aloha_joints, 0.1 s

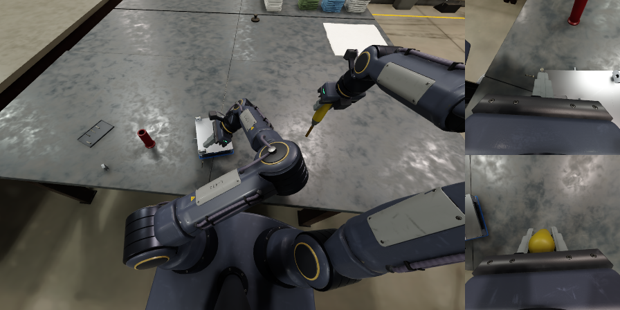R joints -13 13 -13 94 -15 51 -5, 521 -259 263, 38 7 -92, 16 -99 -1, 34. L joints -64 86 -74 89 18 75 102, 433 158 93, -23 68 -70, 96 25 -8, 0. Torso joints 453. Base. Camera 41 5 691, 51 6 -86, 11 -99 0
[-1.121, 1.500, -1.293, 1.554, 0.317, 1.315, 1.781, 0.00, -0.222, 0.230, -0.233, 1.647, -0.266, 0.882, -0.094, 0.31, 0.453, 0.000, 0.000, 0.000]

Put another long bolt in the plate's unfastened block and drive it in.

[-1.201, 1.438, -1.286, 1.675, 0.305, 1.176, 1.692, 0.22, -0.223, 0.228, -0.233, 1.646, -0.267, 0.885, -0.093, 0.00, 0.453, 0.000, 0.000, 0.000]
